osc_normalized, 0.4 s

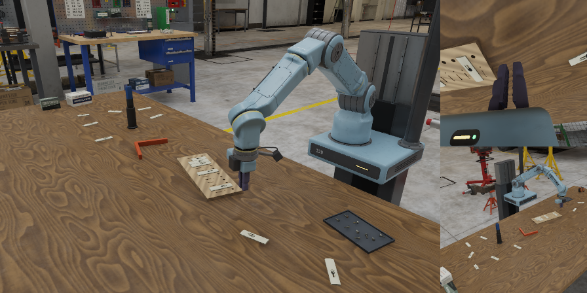R 688 52 67, 0 0 -100, 26 97 0, 8. Base. Camera 1272 658 551, -58 -71 -40, -77 63 0

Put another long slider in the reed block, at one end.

[0.000, 0.000, 0.000, 0.000, 0.000, 0.000, 0.75, 0.000, 0.456, 0.000]
